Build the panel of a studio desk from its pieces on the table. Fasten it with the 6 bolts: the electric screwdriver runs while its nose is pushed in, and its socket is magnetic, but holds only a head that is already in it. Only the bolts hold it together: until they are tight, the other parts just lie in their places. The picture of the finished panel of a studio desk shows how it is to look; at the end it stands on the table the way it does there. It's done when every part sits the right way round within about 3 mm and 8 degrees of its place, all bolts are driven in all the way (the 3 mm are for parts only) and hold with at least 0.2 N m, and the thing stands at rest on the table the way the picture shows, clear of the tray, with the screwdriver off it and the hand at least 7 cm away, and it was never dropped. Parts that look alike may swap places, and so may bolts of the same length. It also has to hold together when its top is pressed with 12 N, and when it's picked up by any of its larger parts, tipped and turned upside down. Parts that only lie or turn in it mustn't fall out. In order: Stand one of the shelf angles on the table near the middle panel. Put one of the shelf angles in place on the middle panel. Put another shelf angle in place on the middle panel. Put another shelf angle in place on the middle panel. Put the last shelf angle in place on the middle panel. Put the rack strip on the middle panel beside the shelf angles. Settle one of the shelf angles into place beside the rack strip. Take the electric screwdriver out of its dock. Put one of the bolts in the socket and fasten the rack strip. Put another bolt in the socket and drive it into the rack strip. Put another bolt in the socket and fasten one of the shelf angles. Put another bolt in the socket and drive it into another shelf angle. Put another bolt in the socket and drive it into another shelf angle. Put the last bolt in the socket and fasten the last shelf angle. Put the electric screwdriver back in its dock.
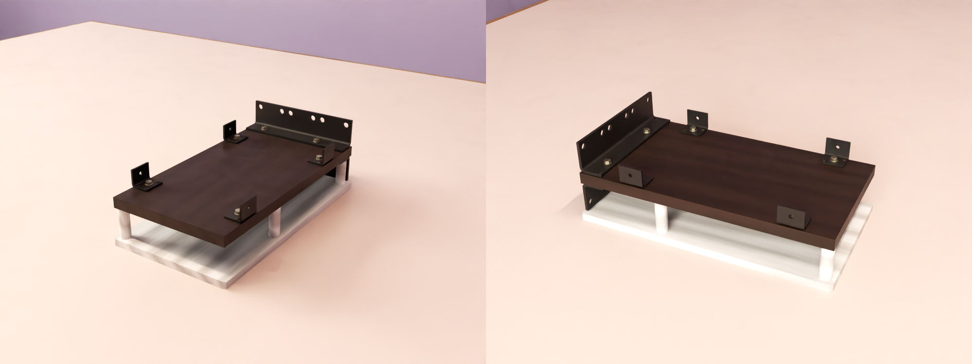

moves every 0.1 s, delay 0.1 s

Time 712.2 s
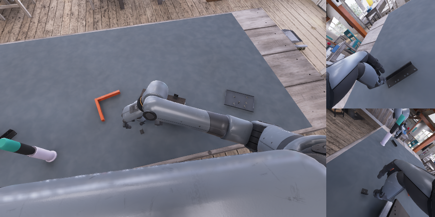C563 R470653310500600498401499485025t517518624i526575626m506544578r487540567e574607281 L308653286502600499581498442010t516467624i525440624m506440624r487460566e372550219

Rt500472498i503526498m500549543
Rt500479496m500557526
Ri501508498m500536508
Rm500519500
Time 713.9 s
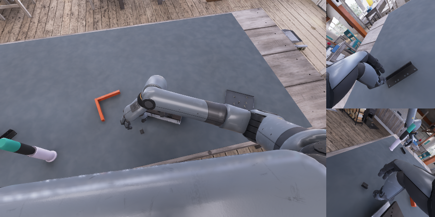C563 R471655312500600499408500461040t516522624i526577625m506579625r487540567e573603288 L309653286502600499581498442010t516467624i525440624m506440624r487460566e372550220

Rt500509500i499488500m500488500
Rt500509500i499488500m500488500
Rt500503500i499494500m500494500
Rt500503500i500496500m500495500
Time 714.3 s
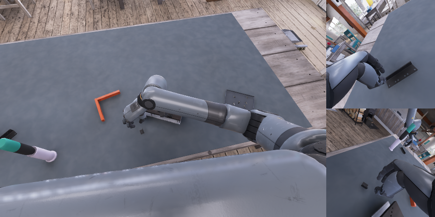C563 R471655312500600499408500461015t516532624i525563625m506564625r487540567e573603288 L309653286502600499581498442010t516467624i525440624m506440624r487460566e372550219

Rt501504499i500497499m500498499
Rt501509497i500494498m500496498r500500498
Rt500501500i500499500m500499500r500501500
Rt500498501
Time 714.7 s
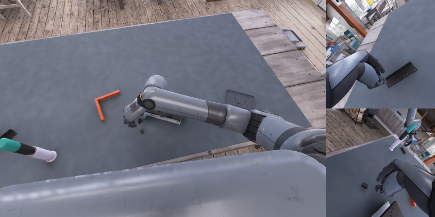C563 R471655312500600499408500461005t517538622i524558624m506560624r487540566e573603288 L308653286502600499581498442010t516467624i525440624m506440624r487460566e372550219

Rr500500501
Rt500498500i500501500
hold
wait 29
R499502495t500495500i501506500m500505500
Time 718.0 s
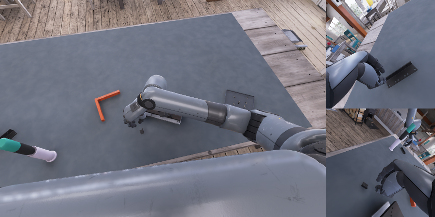C563 R471655312500600499408500461010t517534623i525560625m506560625r487540567e573603288 L309653286502600499581498442010t516467624i525440624m506440624r487460566e372550219

R495507486500501501500t500489500i501511500m500511500
R493511479t500486500i501514500m500514500
R494513479500501500500
R496514485
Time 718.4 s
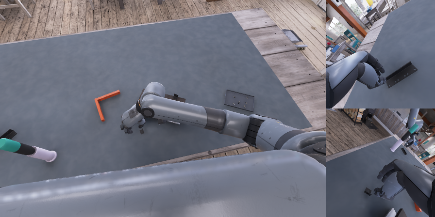C563 R469659305499600499407499463036t517521623i526573625m506574625r487540567e572606284 L309653286502600499581498442010t516467624i525440624m506440624r487460566e372550220

R501514493
R504510500
R506505503
R508501503
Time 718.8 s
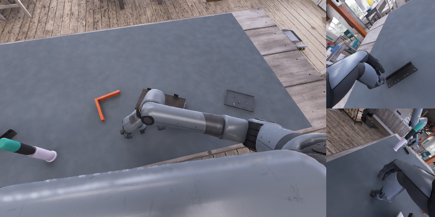C563 R470663304499600499407499463040t517519623i526575625m506575625r487540567e573607282 L308653286502600499581498442010t516467624i525440624m506440624r487460566e372550219

R508500503
R507501502
R507502502
R507500503
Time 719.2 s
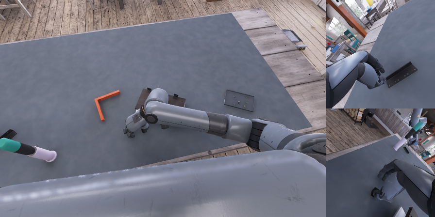C563 R473664305499600499407499463040t517519623i526575625m506575625r487540567e575606282 L308653286502600499581498442010t516467624i525440624m506440624r487460566e372550219

R506496503
R505491505t500505500i500495500m500495500
R502485511t500511500i499490500m500489500
R500483516t500512500i499488500m500488500
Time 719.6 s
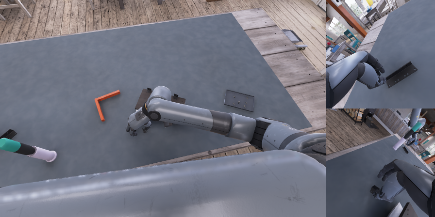C563 R475660308499600499407499463031t517523623i526570625m506570625r487540567e577605284 L308653286502600499581498442010t516467624i525440624m506440624r487460566e372550220

R500485519t500510500i499490500
R501489516t500502499i500498499m500498499
Rt501508498i500496499m500495498r500500497
Rt501513496i499493498m500492497
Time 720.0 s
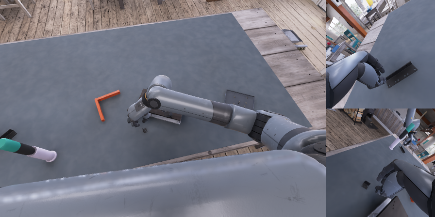C563 R475655314499600499407499463014t517532623i525562624m506562624r487540566e576602287 L309653286502600499581498442010t516467624i525440624m506440624r487460566e372550219

Rt501513496r500500497
R500500500r500500497
Rt501504499i500497499m500497499r500500497
Rm500498500r500500497
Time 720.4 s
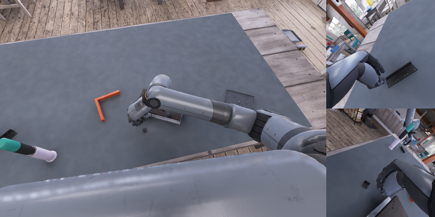C563 R475655314499600499407499463000t518544619i524556623m506555622r487540562e576602287 L309653286502600499581498442010t516467624i525440624m506440624r487460566e372550219

Rr500500497
Rt499490504i500504502m500506503r500500506
Rr500500506
Rt499491503
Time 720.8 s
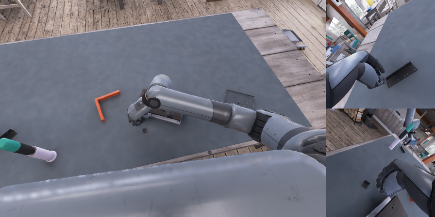C563 R475655314499600499407499463005t517537623i525558624m506558624r487540565e576602288 L308653286502600499581498442010t516467624i525440624m506440624r487460566e372550219

Ri500502500r500500502
Ri500501500
hold
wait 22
R503502493
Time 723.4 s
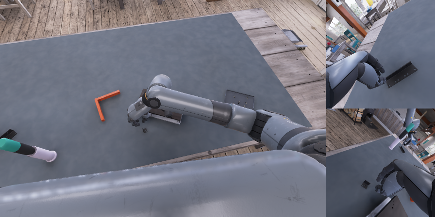C563 R475655314499600499407499463010t517534623i525560625m506560624r487540567e576602287 L308653286502600499581498442010t516467624i525440624m506440624r487460566e372550219

R506506483
R506509481500499499500
R504510485
R502507492
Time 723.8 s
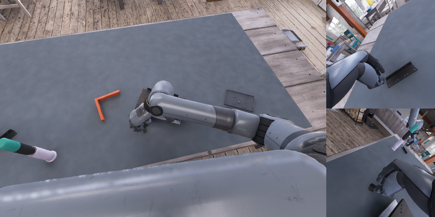C563 R477659307500600499408500462010t517534623i525560625m506560624r487540567e579604284 L308653286502600499581498442010t516467624i525440624m506440624r487460566e372550220

R501503497
hold
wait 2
R500501500
R500502500
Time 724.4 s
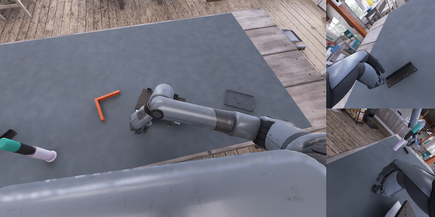C563 R478660306500600499408500462010t517534623i525560625m506560624r487540567e579604283 L308653286502600499581498442010t516467624i525440624m506440624r487460566e372550219

R500504500
R500505500
R500504500
R500504500
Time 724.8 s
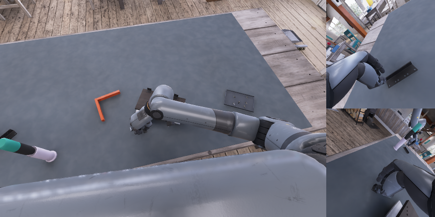C563 R478661306500600499408500462010t517534623i525560625m506560624r487540567e579604283 L308653286502600499581498442010t516467624i525440624m506440624r487460566e372550219

R500504500
R501505500
R501505500
R500503500
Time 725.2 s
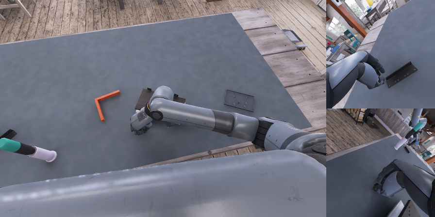C563 R478663306500600499408500462010t517534623i525560625m506560624r487540567e579605282 L309653286502600499581498442010t516467624i525440624m506440624r487460566e372550219

R500502500
R500502500
R500502500
R500502500
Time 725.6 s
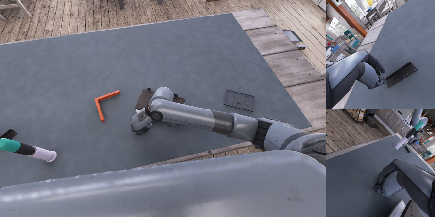C563 R478664306500600499408500462010t517534623i525560625m506560624r487540567e578605282 L309653286502600499581498442010t516467624i525440624m506440624r487460566e372550219

R500502500
R500502500
R500502500
R500500500
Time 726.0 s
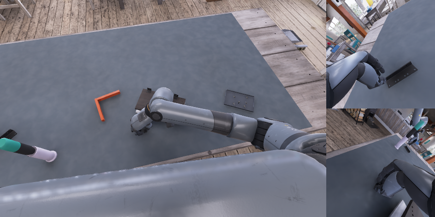C563 R477665306500600499408500462010t517533623i525560625m506560624r487540567e578605283 L308653286502600499581498442010t516467624i525440624m506440624r487460566e372550220

hold
hold
hold
hold
hold
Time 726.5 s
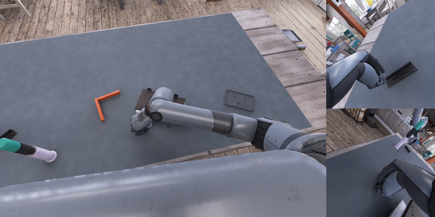C563 R478665306500600499408500462010t517533624i525560625m506560624r487540567e578605282 L308653286502600499581498442010t516467624i525440624m506440624r487460566e372550219

hold
Ri500495500m500495500
hold
Ri499495500m500495500
Ri499494500m500495500
Rt500503499i500499499m500500499
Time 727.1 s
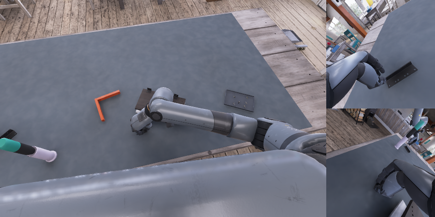C563 R478665306500600499408500462005t517533624i524555625m506555625r487540567e578605282 L308653286502600499581498442010t516467624i525440624m506440624r487460566e372550219

Rt501507498i500498498m500499498r500500498
Rr500500497
Rm500499500
Rt500505499i500498500m500498500r500500497
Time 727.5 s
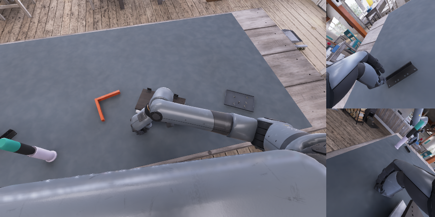C563 R478665306500600499408500462000t517537622i524554624m506554623r487540564e578605282 L308653286502600499581498442010t516467624i525440624m506440624r487460566e372550219

Ri500497499
Rt500506499i500496499m500497499r500501498
Rt500504499i500498499m500498499r500500499
Rt500501500i500501500m500500499r500500501
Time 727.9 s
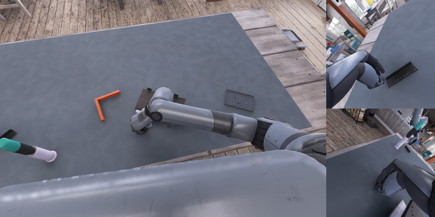C563 R478665306500600499408500462000t517538623i524553624m506553624r487541562e578605282 L308653286502600499581498442010t516467624i525440624m506440624r487460566e372550219

Rt500499500m500501500
R500500500i500501500m500501500
R499499500t500502499r500500504
Rt501509498i500497499m500497499r500500501
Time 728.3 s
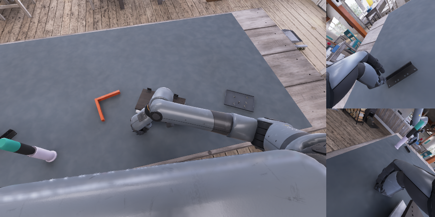C563 R478665306500600499408500462002t517537623i524555624m506554624r487540563e578605283 L309653286502600499581498442010t516467624i525440624m506440624r487460566e372550219

Rt501514496i500494498m500494498r500501498
Rt501513496i499493498r500500497
Rm500494497r500500497
Ri499492497m500494497r500500497
